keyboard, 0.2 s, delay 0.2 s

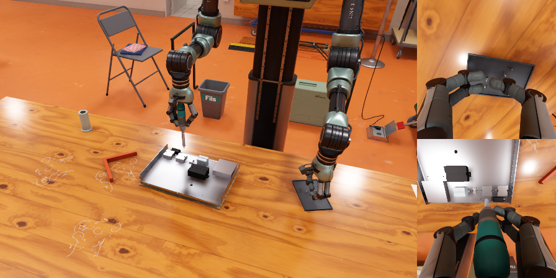R -84 654 1052, 2 100 -1, -94 2 34, 19, tips 0 -18 145, 12 19 146, -12 16 146. L 363 785 822, -7 100 4, -22 -5 97, 7, tips 0 13 129, 12 -11 130, -12 -11 131. Base. Camera 827, 1 57 82, 100 -2 0

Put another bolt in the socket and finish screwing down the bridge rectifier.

R> a1 f11 w1 x15 L> d7 f4 w1 e1 l1
